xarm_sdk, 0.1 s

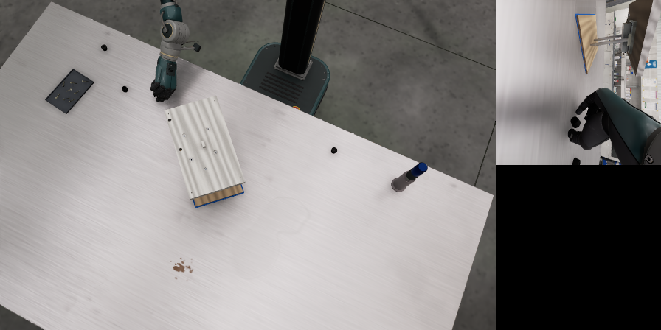R 532 -299 15, 46 -48 -75, 72 70 -1, 19, tips 15 23 124, 15 70 125, 7 44 75, -10 40 66, -21 39 60. Base. Camera 1006 275 1310, -28 -13 -95, -44 90 1
arm.set_servo_cartesian([532.2, -298.6, 14.7, -179.5, 41.7, 134.6])
arm.set_gripper_position(170)
arm.move_thumb(14.6, 22.8, 124.2)
arm.move_index(15.2, 70.2, 125.2)
arm.move_middle(6.6, 43.9, 74.5)
arm.move_ring(-9.6, 40.2, 65.7)
arm.move_little(-20.9, 39.3, 59.8)
base.move(0.0, 0.0, 0.0)

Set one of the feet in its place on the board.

arm.set_servo_cartesian([532.5, -299.2, 13.6, -180.3, 49.7, 134.1])
arm.set_gripper_position(174)
arm.move_thumb(14.7, 22.6, 124.2)
arm.move_index(15.1, 70.8, 125.1)
arm.move_little(-20.7, 39.3, 59.9)
base.move(0.0, -0.2, 0.0)
